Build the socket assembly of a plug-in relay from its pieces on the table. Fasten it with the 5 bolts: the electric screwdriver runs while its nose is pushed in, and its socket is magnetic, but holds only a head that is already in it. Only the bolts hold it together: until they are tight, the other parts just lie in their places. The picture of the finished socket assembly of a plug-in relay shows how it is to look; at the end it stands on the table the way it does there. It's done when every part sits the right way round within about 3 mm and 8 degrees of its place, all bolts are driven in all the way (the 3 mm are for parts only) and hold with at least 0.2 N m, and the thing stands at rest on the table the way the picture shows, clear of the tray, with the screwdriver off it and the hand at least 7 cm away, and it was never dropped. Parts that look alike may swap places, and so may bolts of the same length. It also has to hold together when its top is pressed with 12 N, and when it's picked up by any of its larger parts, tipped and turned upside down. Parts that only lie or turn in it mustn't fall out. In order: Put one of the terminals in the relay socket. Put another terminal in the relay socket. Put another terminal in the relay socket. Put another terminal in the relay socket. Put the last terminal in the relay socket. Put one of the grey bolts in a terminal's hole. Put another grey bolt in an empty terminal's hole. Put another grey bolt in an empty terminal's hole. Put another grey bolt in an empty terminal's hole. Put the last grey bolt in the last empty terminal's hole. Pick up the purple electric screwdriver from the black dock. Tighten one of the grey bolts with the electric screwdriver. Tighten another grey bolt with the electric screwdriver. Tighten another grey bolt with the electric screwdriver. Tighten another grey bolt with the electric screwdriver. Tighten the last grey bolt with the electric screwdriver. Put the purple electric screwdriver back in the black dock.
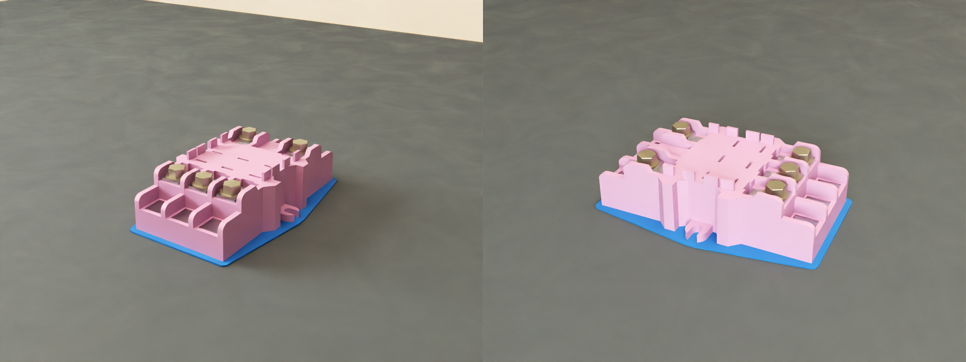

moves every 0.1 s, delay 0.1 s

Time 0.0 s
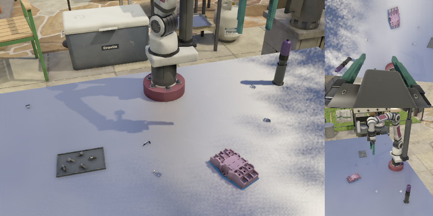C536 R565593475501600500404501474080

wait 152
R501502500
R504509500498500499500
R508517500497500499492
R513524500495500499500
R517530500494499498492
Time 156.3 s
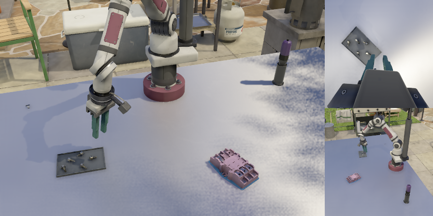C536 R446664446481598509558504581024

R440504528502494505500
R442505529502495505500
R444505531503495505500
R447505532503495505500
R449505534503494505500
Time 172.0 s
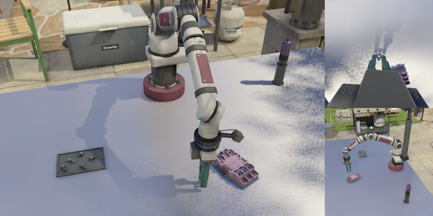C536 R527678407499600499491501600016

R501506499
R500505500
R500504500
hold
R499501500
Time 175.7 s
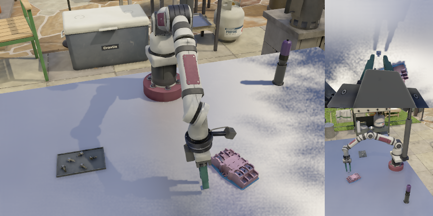C536 R528676407521598501491501600026

R500500498502500471500
R501502498501500482500
R501504499500500491500
R500504500
hold
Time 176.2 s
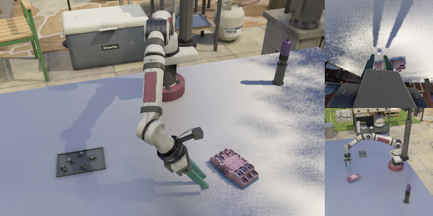C536 R528676406559581505491501600026

hold
hold
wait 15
R500502500
R500504500500501500500
R500506501
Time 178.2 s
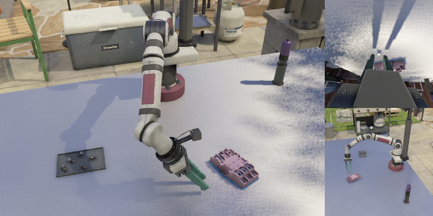C536 R528677406560580504491501600026

R500507501
R500507500
R500506499500500501500
R500505500
R500504500
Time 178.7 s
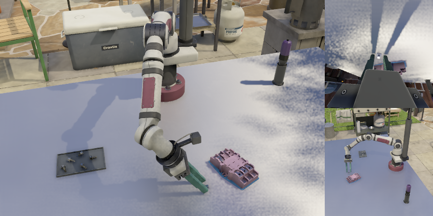C536 R528681407559580504492501600026

R500503500
hold
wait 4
R500502500500500500497
R500501500
R500500500
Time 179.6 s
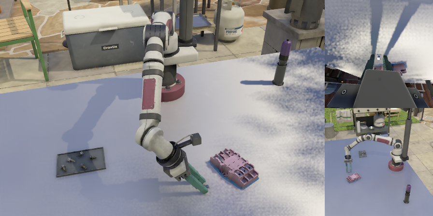C536 R528681407559580504492501600023

R500500500500500500497
hold
R500500500500500500497
hold
R500500500500500500497
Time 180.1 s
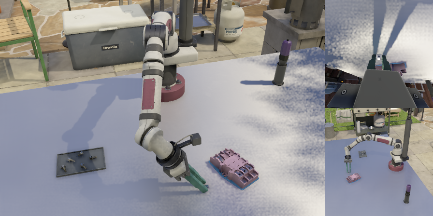C536 R528681407559580504492501600017

hold
R500500500500500500497
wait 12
R500498500
R500494501
R501489503501501501500
R501484507502501501500
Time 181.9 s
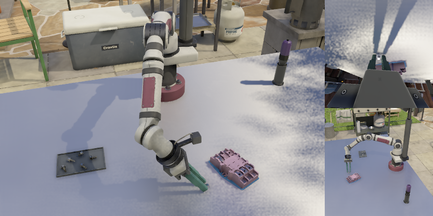C536 R528679407559581504492501600016

R501482513503502502500
R501484520504503503500
R500485528506504505500
R498484536508505506500
R497481543509507508500
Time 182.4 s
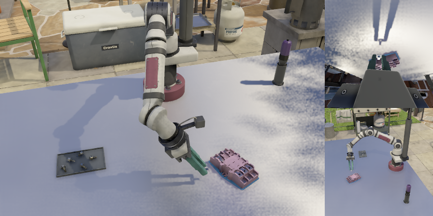C536 R528672416555583506498495600016

R497479548510508509500
R497476552510510510500
R497474556511511512500
R500474558512516516500
R504476557512522521500
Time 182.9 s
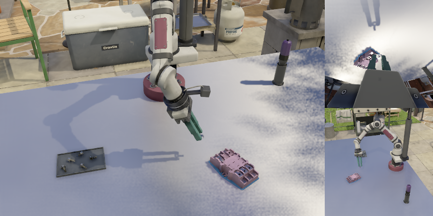C536 R526659445538592510523480595016

R514485539510527524500
R527500508506530524500
R534513482501528521500
R534518470498523514500
R530518467496516509500
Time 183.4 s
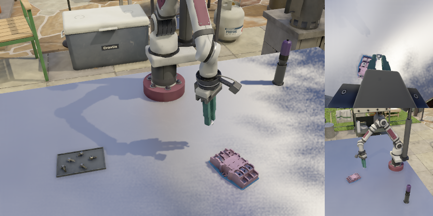C536 R537658449507600507567490574016

R527516469496512506500
R524515473496509504500
R520515478496507502500
R514516484496505501500
R508515491497503500500
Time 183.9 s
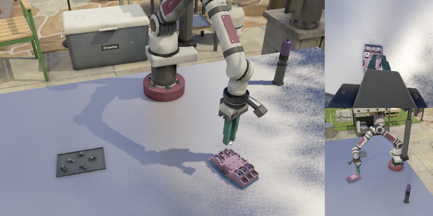C536 R549666436499600501580501561016

R504513496
R502509498
R500505499
R500502499
hold
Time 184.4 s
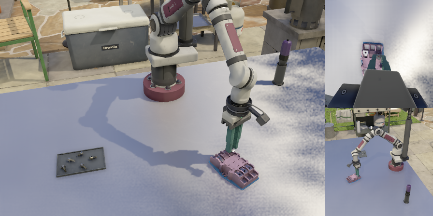C536 R550671434499600499581502559016

R500500500
hold
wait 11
R499501499
R498502499
hold
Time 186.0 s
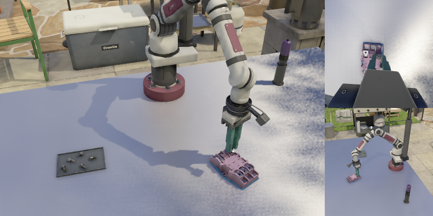C536 R550672434499600499581502559016

hold
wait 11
R500501500
R500502500
R500502500
R500502500
